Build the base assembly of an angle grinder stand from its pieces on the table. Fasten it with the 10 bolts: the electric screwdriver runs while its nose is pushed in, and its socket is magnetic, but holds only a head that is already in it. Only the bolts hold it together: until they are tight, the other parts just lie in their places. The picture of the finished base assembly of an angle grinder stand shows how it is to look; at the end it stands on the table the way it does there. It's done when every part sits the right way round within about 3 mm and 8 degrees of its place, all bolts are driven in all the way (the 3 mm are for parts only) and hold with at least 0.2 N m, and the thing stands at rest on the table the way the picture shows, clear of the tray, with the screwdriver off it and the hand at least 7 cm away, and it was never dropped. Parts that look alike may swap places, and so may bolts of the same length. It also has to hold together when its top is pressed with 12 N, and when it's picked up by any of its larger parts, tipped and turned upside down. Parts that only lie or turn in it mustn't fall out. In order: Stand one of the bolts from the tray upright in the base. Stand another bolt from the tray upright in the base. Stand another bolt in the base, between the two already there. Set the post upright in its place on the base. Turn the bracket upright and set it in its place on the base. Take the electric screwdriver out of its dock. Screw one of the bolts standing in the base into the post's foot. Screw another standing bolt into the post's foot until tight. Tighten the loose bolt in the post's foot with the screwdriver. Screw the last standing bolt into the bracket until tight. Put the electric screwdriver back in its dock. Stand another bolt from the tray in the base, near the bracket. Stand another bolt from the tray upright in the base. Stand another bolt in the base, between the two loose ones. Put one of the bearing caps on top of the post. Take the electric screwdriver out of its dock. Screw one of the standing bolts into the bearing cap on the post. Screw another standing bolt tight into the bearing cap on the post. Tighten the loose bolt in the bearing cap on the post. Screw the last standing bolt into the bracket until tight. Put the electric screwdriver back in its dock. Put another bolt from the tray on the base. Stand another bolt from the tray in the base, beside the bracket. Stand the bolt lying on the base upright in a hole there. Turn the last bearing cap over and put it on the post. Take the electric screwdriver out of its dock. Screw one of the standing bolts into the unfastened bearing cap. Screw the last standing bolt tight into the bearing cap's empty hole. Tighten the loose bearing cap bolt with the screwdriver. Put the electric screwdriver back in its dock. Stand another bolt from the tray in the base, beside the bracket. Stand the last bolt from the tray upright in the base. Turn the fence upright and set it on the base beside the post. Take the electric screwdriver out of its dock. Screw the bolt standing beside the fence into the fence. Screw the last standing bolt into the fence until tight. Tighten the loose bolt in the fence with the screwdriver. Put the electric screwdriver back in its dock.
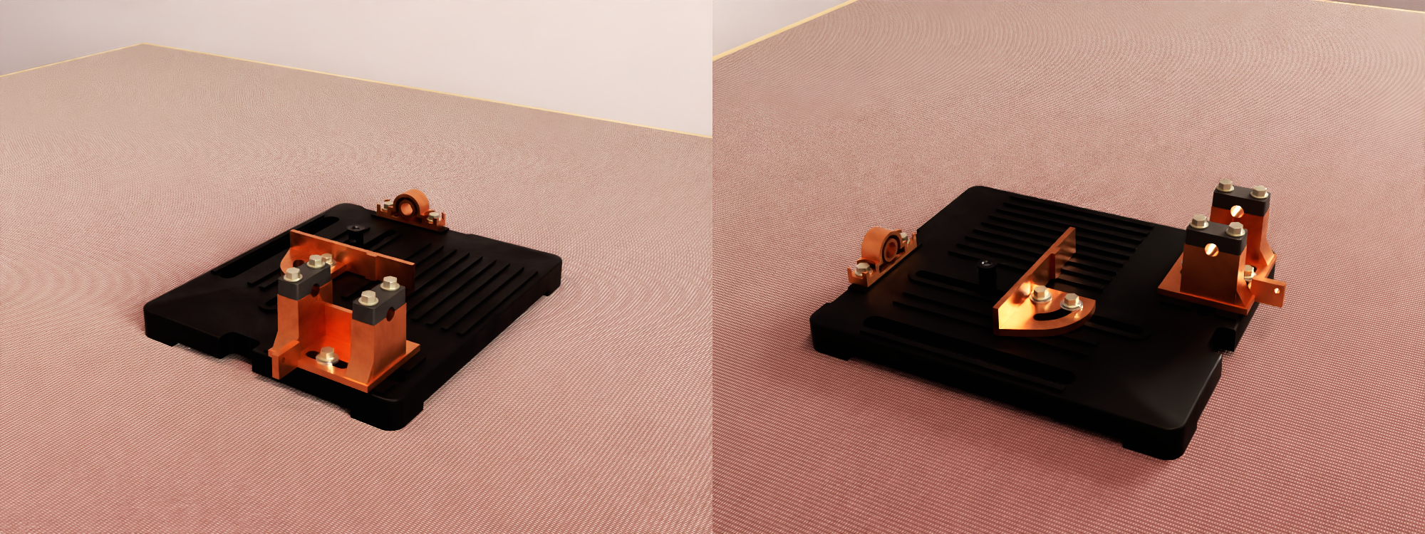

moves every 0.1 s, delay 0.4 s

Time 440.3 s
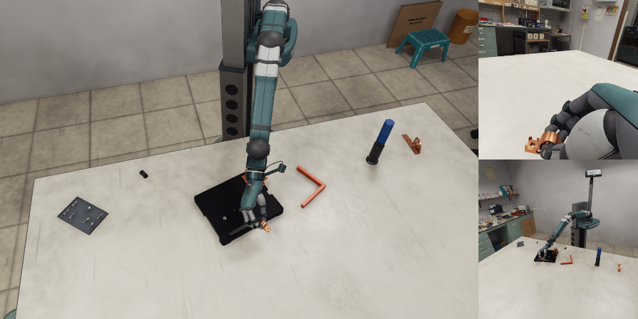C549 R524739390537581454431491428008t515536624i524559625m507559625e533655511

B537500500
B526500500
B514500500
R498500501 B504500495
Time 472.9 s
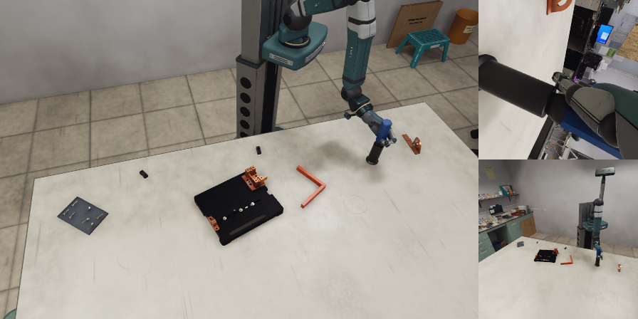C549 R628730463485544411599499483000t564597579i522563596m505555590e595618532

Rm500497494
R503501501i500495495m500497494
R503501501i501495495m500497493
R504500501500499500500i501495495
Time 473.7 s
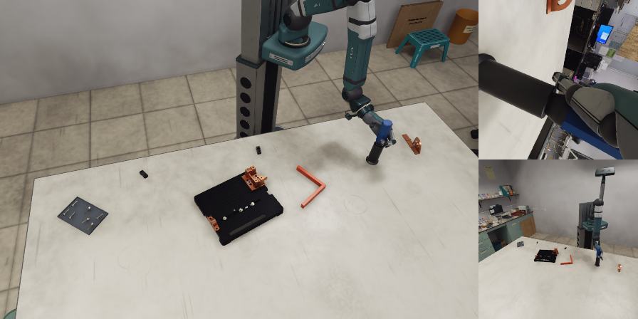C549 R629730462486543411599499484000t564597579i523559594m505551588e595618532

R504500500
R504500499i501496494m500498493
R503500499i499496494m500498493
R503500499i499496494m500498493
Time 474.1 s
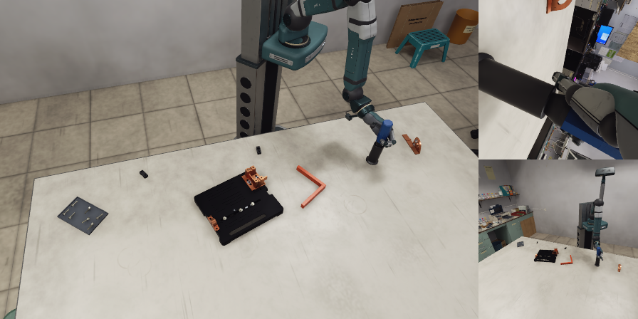C549 R629730462486543411599499484000t564597579i521556593m505549586e595619532

R504500499i500496494m500498493
Ri500496494m500498493
R503500499i500496494m500498492
Ri500496494
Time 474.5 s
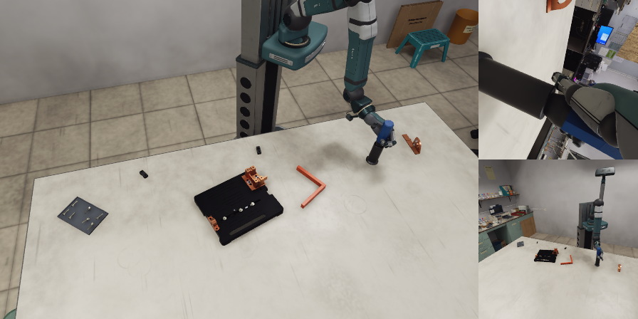C549 R630730461486543411599500484000t564596579i522553591m505546585e596619532

Ri500496494m500499492
Ri500496493m500499492
Rm500499492
Ri500496493m500499492
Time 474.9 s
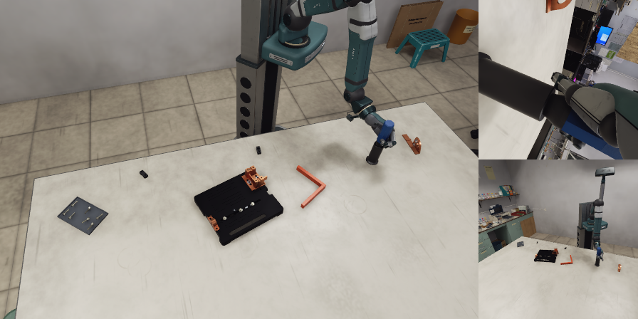C549 R630730461486543411599500484000t564596580i522550591m505544583e596619532

R500497500m500499491
R500492500i500497493
R499484500i500497492
R499474501i500497492m500500491
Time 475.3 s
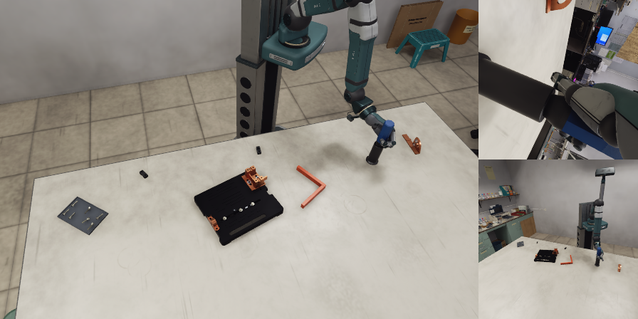C549 R631730461486543411599499485000t565596580i522548590m505542582e596619532

R499468501
R500464501501500500500i500497492m500500491
R500463500m500500491
R499462500i500497492
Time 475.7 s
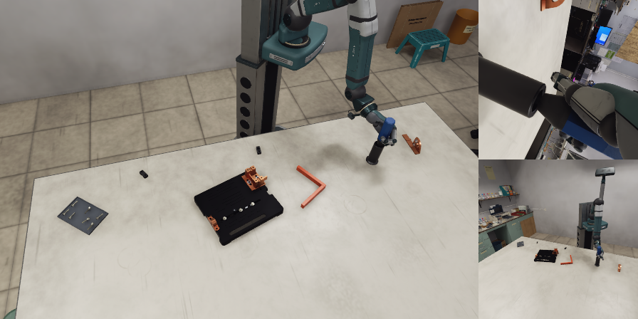C549 R631724461486543411599499484000t565596580i521546589m505540581e594615535

R499464500m500500491
R500472500i500497492m500500491
R500481500m500500490
R500490500i500497491
